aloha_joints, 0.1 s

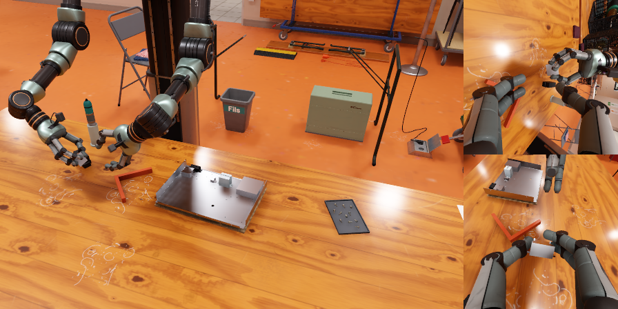R joints 15 -2 56 52 -75 -25, 484 -32 145, 4 79 -62, 98 8 17, 19, tips 0 -20 145, 12 12 144, -12 21 147. L joints 15 3 66 53 -83 70, 494 80 187, 2 -77 -64, -21 -63 74, 48, tips 0 33 146, 12 -32 147, -12 -32 146. Torso joints 932. Base. Camera 1241 726 827, -78 -26 -57, -32 95 2
[0.258, 0.046, 1.150, 0.928, -1.455, 1.216, 0.38, 0.000, 0.033, 0.146, 0.012, -0.032, 0.147, -0.012, -0.032, 0.146, 0.268, -0.040, 0.976, 0.908, -1.313, -0.437, 0.15, 0.000, -0.020, 0.145, 0.012, 0.012, 0.144, -0.012, 0.021, 0.147, 0.932, 0.000, 0.000, 0.000]

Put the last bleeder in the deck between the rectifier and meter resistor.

[0.329, 0.023, 0.970, 0.993, -1.425, 1.322, 0.38, 0.000, 0.033, 0.146, 0.012, -0.032, 0.147, -0.012, -0.033, 0.146, 0.342, -0.070, 0.860, 0.924, -1.306, -0.508, 0.04, 0.000, -0.014, 0.143, 0.012, 0.012, 0.144, -0.012, 0.010, 0.144, 0.932, 0.000, 0.000, 0.000]
